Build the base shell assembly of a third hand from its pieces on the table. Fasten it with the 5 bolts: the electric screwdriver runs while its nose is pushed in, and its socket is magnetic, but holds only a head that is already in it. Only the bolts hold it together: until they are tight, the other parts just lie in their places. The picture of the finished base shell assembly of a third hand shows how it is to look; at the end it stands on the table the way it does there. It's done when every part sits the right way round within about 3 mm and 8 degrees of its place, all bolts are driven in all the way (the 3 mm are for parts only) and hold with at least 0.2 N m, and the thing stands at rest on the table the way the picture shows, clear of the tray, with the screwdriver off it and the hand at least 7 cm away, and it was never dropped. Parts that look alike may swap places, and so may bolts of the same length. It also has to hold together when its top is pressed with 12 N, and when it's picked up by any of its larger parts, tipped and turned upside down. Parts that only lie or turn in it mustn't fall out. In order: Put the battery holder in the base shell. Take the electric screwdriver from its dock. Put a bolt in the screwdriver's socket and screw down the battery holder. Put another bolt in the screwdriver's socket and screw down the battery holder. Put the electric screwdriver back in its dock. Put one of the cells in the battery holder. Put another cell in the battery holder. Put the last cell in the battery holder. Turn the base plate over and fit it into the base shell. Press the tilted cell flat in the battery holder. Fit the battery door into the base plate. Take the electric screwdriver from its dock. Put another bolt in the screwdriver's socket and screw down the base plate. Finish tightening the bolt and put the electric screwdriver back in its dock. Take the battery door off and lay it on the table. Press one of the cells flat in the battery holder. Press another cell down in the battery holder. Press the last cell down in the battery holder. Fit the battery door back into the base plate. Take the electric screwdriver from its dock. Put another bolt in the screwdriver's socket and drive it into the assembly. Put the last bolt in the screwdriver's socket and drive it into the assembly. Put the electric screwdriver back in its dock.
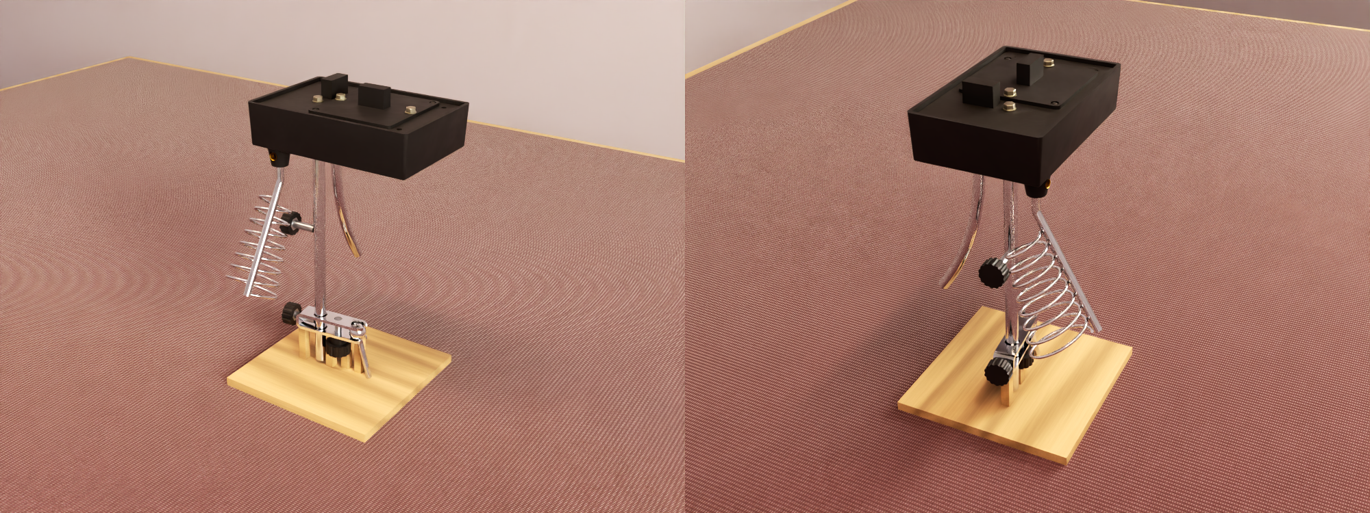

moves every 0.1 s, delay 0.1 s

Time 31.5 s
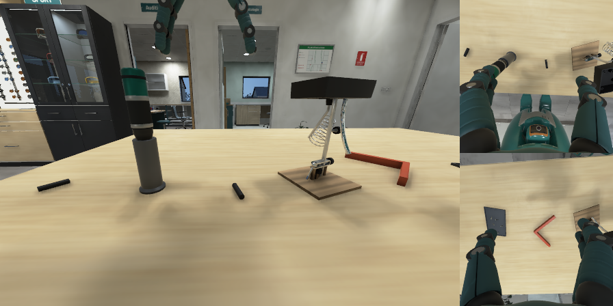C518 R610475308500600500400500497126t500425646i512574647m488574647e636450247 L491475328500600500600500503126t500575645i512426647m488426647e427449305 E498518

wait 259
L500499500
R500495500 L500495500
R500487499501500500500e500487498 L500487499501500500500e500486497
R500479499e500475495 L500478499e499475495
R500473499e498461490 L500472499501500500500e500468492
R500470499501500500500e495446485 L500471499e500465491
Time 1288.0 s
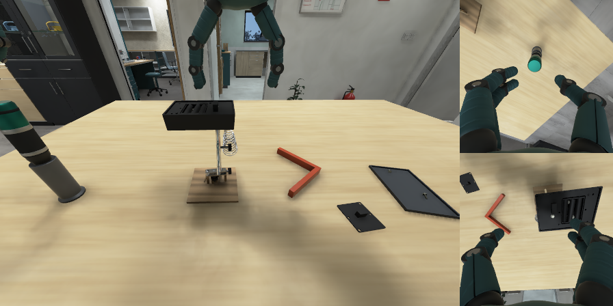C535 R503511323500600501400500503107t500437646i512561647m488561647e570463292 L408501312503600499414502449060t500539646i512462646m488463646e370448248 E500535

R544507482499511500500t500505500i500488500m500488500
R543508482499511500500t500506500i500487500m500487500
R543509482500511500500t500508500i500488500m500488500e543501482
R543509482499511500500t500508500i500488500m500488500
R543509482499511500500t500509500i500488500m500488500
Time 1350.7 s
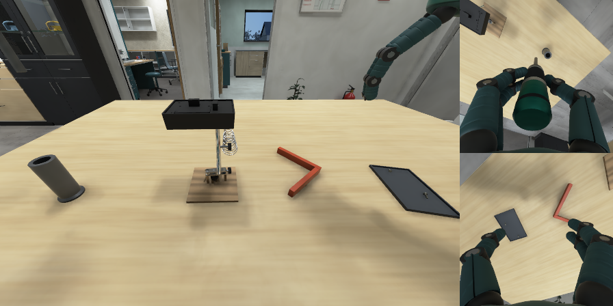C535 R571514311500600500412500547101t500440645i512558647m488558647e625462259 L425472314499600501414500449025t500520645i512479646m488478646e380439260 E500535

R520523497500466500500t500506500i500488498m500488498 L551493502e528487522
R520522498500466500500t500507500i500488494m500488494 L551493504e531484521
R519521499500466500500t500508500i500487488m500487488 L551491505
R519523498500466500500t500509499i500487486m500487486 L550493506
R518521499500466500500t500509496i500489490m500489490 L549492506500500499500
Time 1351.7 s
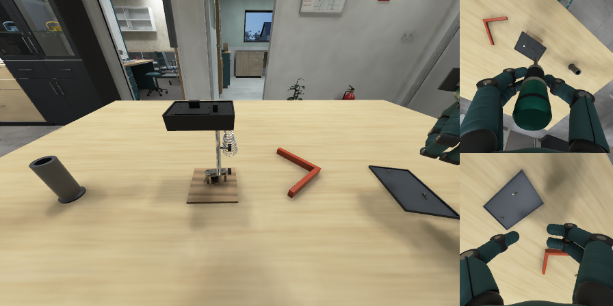C535 R592540308500600500430500428041t500465634i512523631m488523631e632468247 L480465319500600500414500449025t500520645i512479646m488478646e419429282 E500535

R519522498500466500500t500506499i500495500m500495500 L550491503
R519521498500466500500t500506500i500496500m500496500 L551491503500500499500e551492501
R519522498500466500500t500509500 L550491504
R519524499501467500500t500511500i500499500m500499500 L546491504
R518525499501469500500t500506498i500496498m500496498 L537493503
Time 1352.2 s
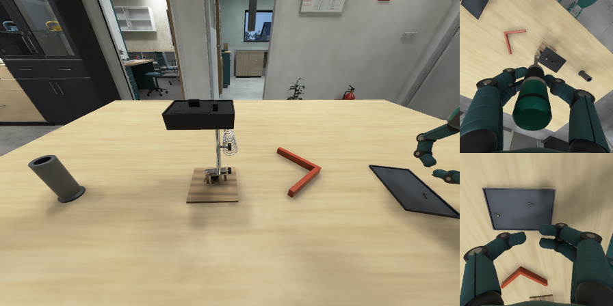C535 R603553308500600499494499400016t500478630i512511630m488511630e633470244 L510460321501600499414500449025t500520645i512479646m488478646e447425284 E500535

R515527499500474500500t500510494i500491495m500491495 L525495502
R508527499500485500500t500512492i500488494m500488494 L511498501
R502521499501494500500t500510495i500492496m500492496
R500511499t500496505i500507504m500507504
R500503500t500496506
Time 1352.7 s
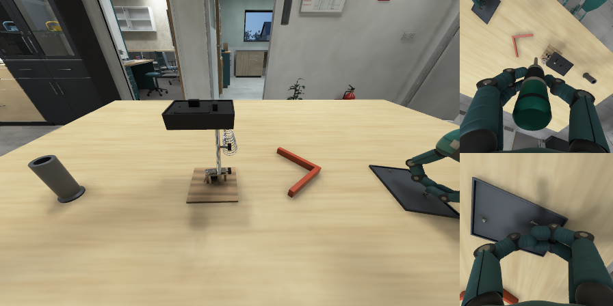C535 R609565307500600500525500403000t500492623i512502626m488502626e633476243 L519458322501600500414501449025t500520645i512479646m488478646e462425281 E500535

hold
R500500499 L500499500
hold
hold
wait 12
R501502500
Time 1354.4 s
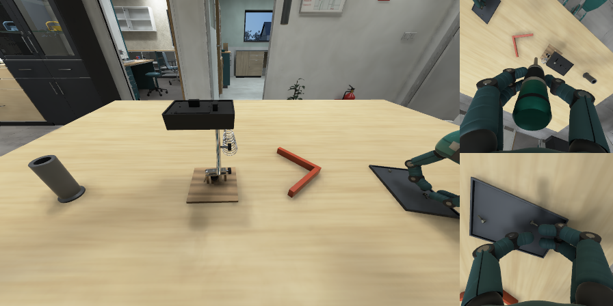C535 R609566307500600500525500403006t500488629i512511631m488511631e633476243 L519458322501600500414501449025t500520645i512479646m488478646e461425281 E500535

R502506501499501499500
R502508502499502499500
R501507501
R500506500
R500504500
